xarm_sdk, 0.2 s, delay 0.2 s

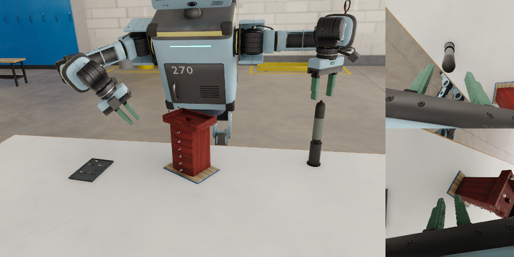R 469 -154 184, -24 51 -83, -29 78 56, 19. L 380 487 263, 0 0 -100, 64 -77 0, 62. Base. Camera 1449 275 575, -90 -20 -38, -20 98 -4
right.set_servo_cartesian([469.5, -153.7, 183.9, 145.9, -2.4, -158.2])
right.set_gripper_position(147)
left.set_servo_cartesian([380.0, 487.1, 262.8, 179.8, 0.0, 40.1])
left.set_gripper_position(476)
base.move(0.0, 0.0, 0.0)

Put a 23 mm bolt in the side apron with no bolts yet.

right.set_servo_cartesian([482.9, -210.8, 143.7, 148.3, 18.6, -142.6])
right.set_gripper_position(178)
left.set_servo_cartesian([380.1, 487.1, 262.7, 179.9, 0.0, 40.1])
base.move(0.1, 0.0, 0.0)
